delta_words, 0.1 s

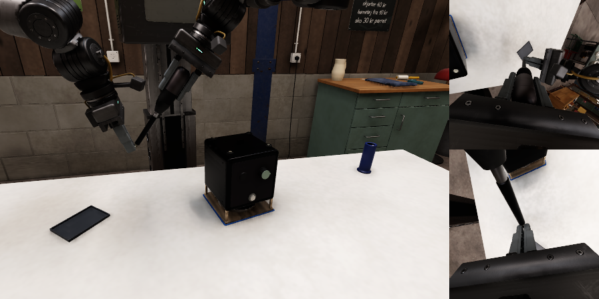R -223 243 570, 29 94 16, 33 5 -94, 3. L -119 113 599, -56 81 -16, -79 -58 -18, 35. Base. Camera 447, 1 40 92, 100 -2 0

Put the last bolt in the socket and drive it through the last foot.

R up 2 tipaway 0 close 3 L left 2 down 1 tipaway 10 ccw 14 tipleft 3 close 35 B500500500
